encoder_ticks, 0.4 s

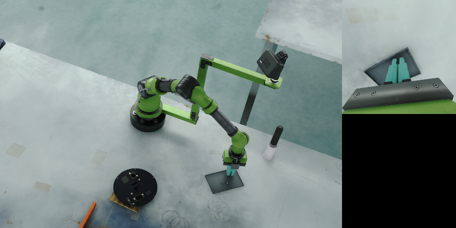R joints -56 44 26 91 -42 58 55, 137 457 784, 3 1 -100, -37 93 0, 6. Camera 1297 494 2383, -64 -19 -75, -37 92 9
1414,2551,2345,3084,1575,2710,2673,6

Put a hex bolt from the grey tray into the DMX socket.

1465,2520,2350,3104,1493,2835,2460,5
